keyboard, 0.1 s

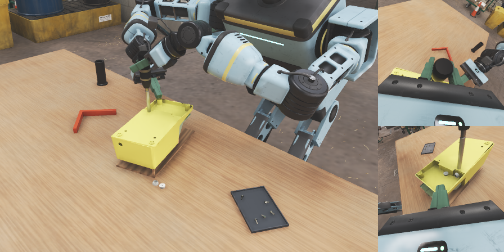R -101 529 1109, 38 48 -79, -90 -2 -44, 0. L -147 388 1009, -78 53 33, 34 -10 94, 32. Base. Camera 656, 0 51 86, 100 0 0

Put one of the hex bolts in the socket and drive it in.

L> x32
